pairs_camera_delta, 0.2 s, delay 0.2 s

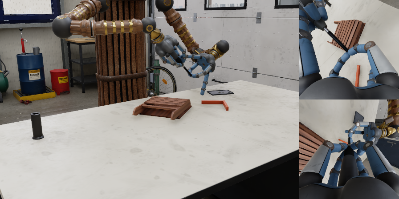R 162 -208 1716, 60 57 56, 80 -37 -48, 22, tips 0 -21 178, 21 -1 178, 0 21 178, -21 0 179. L 240 -130 1785, -69 66 -30, -55 -20 81, 0, tips 0 9 162, 138 0 164, 0 -9 162, -138 0 164. Base. Camera 1266, -2 -96 -27

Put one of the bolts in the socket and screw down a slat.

R: position x=+0 y=+0 z=+0 rotation rx=+0.1 ry=-0.1 rz=+0.0 grip=-15 thumb thumb_x=-5 thumb_y=+30 thumb_z=-20 index index_x=-39 index_y=+0 index_z=-30 middle middle_x=-2 middle_y=-42 middle_z=-32 ring ring_x=+44 ring_y=+0 ring_z=-34 | L: position x=+0 y=+0 z=+0 grip=+8 thumb thumb_x=+0 thumb_y=+5 thumb_z=+0 index index_x=-1 index_y=+0 index_z=+0 middle middle_x=+0 middle_y=-4 middle_z=+0 ring ring_x=+0 ring_y=+0 ring_z=+0 | base forward=+0 left=+0 turn_left=+0.0
